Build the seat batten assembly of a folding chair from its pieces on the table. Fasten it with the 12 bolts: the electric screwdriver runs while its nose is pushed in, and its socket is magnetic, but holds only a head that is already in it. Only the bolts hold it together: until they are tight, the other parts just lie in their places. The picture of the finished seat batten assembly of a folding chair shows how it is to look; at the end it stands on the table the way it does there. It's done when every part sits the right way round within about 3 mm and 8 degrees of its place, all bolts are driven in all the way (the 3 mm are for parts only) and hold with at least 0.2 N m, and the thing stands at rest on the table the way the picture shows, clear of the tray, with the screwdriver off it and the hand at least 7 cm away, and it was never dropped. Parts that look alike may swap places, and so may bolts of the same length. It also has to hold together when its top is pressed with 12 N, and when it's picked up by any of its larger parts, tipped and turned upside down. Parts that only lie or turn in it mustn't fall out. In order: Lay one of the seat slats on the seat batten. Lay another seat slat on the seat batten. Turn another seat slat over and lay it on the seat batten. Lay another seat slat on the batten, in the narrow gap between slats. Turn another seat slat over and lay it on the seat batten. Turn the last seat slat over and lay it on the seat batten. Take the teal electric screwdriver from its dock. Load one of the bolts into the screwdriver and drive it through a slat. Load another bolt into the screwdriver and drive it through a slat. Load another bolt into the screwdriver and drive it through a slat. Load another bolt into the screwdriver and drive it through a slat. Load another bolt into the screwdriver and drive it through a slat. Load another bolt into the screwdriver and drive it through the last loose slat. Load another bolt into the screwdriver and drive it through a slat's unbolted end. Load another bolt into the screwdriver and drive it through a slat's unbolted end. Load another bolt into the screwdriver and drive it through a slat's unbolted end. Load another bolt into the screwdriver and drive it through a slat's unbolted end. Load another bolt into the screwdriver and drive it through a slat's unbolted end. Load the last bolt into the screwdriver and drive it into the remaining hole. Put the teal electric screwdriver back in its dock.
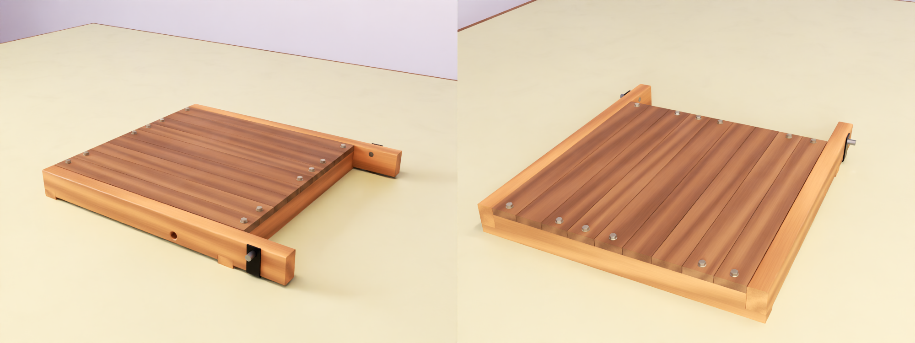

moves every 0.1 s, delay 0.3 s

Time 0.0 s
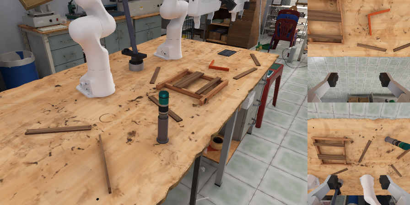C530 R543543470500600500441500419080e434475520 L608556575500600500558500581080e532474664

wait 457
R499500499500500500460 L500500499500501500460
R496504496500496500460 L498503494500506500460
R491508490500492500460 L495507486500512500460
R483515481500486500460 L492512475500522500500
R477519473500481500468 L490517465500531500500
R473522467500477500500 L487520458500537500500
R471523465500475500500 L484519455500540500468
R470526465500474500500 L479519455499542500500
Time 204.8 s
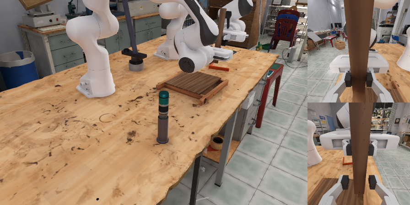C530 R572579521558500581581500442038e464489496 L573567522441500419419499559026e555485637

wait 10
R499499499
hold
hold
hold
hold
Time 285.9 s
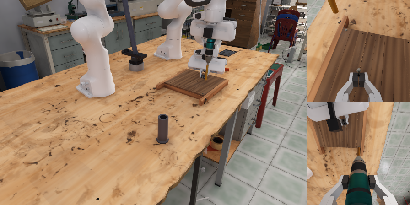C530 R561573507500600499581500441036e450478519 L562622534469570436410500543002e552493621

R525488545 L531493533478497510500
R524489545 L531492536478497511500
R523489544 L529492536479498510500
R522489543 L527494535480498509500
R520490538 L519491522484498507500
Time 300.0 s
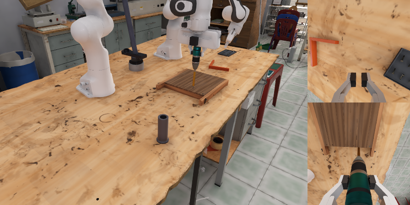C530 R546585510500600499581500441036e443476522 L625619661465592484532528591010e566482661

L516511543505515483500
L510517528503509489500e520511500
L505521514502504494500
L502519505
L500512501
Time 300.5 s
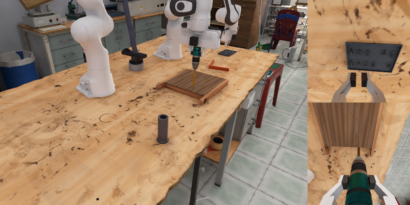C530 R546585510500600499581500441036e443476522 L636623686495600498564505576010e569484666

L500506499
hold
hold
hold
hold
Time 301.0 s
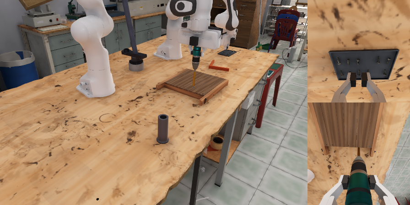C530 R546585510500600499581500441036e443476522 L637631690500600499567500574010e576488665

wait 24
R501500500 L500503500
R502502500 L500510500
R501504499 L500515499
R500505499 L500516499
R499505499 L500512500
R500504500 L498509501
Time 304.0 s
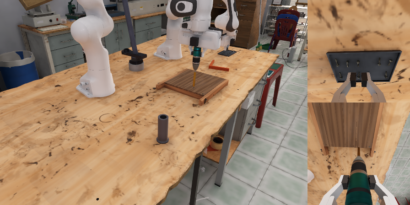C530 R547585509500600499581500441036e444476521 L637634690500600499567500574010e578489665

L499505501
R501500501
hold
R499500501
R498500499
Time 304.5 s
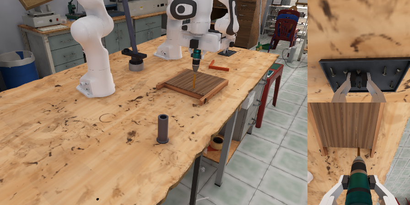C530 R547588509500600499581500441036e445477521 L637639690500600499567500574010e583493666

R499500498
R502499497
R504500499
R503500501
R500500503
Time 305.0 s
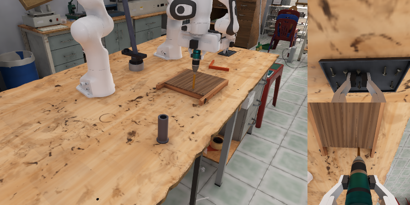C530 R547588509500600499581500441036e445477521 L637639690500600499567500574010e583493666

R499501503
R498502501
hold
R499503499
hold
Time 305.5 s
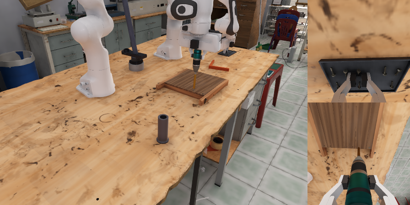C530 R547588510500600498581499441036e446477521 L637639690500600499567500574010e583493666

hold
R499503500
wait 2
R499501500
R499497500
R499493499
R500491499
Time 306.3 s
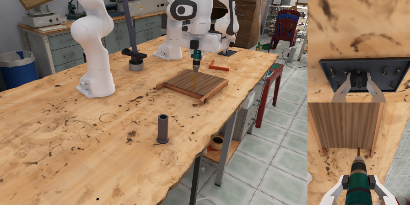C530 R547588509500600499581499441036e446477521 L637639690500600499567500574010e583493666

R501491499
R500495500
hold
hold
hold
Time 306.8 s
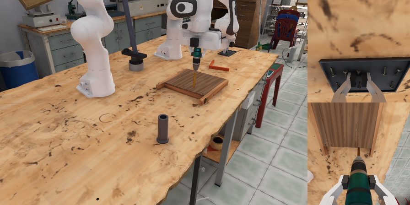C530 R547586509500600499581500441036e444476521 L637639690500600499567500574010e583493666

hold
hold
hold
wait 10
R500500500
R500501501
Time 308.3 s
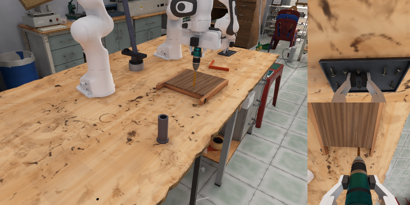C530 R547585509500600499581500441036e444476521 L637639690500600499567500574010e583493666

R499503501
R499504500
R500504499
R501503499
hold
R501501500
hold
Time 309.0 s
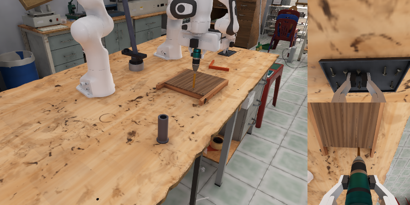C530 R547587509499600499581500441036e445476521 L637639690500600499567500574010e583493666

R499500501
R498500500
R498500499
R500500498
R502500498
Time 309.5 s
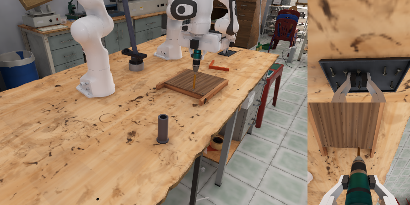C530 R547588509500600499581500441036e445477521 L637639690500600499567500574010e583493666

R503500500
R502499503
R500499503
R499500501
R499500499
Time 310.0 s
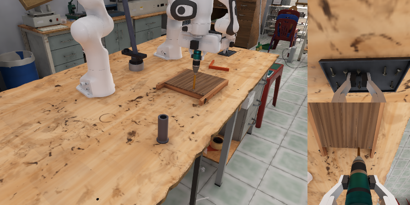C530 R547589509499600500581500441036e446477520 L637639690500600499567500574010e583493666

R500501499
R500500499
hold
hold
hold
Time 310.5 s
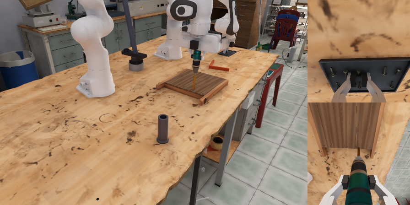C530 R547589509500600499581500441036e446477520 L637639690500600499567500574010e583493666

hold
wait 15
L500499500
hold
hold
hold
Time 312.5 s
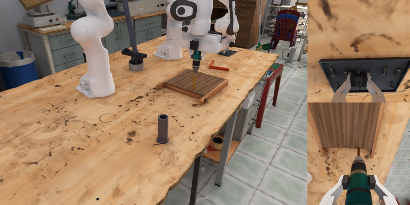C530 R547589509499600499581500441036e446477520 L637639690500600499567500574010e583493666

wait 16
L500500500500501500497
hold
hold
L500500500500500500497
hold
hold
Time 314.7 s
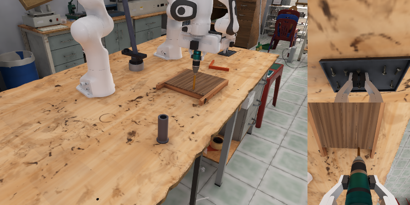C530 R547589509499600499581500441036e446477520 L637638690500600499568500574004e583493666

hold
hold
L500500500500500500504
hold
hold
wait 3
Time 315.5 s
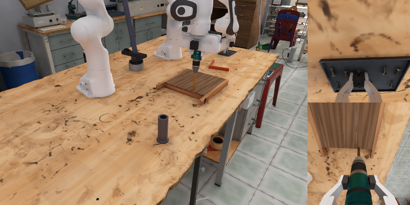C530 R547589509499600499581500441036e446477520 L637638690500600499568500574002e583493666

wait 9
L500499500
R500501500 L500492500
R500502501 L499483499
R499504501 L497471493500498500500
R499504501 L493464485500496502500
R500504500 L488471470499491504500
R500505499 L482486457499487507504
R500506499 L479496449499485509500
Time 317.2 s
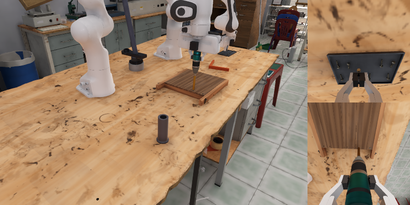C530 R547590509500600499581500441036e447477520 L636632689500600499567500574002e577488665

L478497448498485509500
L477498449498485509500
R499504500 L477499450498485509500
L478499449498485509500
L479498447497484509500
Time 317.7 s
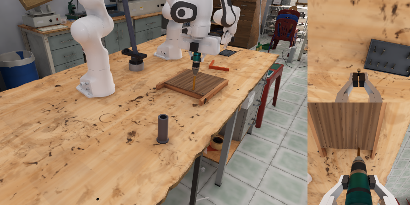C530 R547591509499600499581500441036e448477520 L627624668490599497548508588002e563481661

R500504501 L478498447497484508500
L478499448498485508500
R499505500 L478499447498485509500
L479499446498484509500
L479497446497484508500
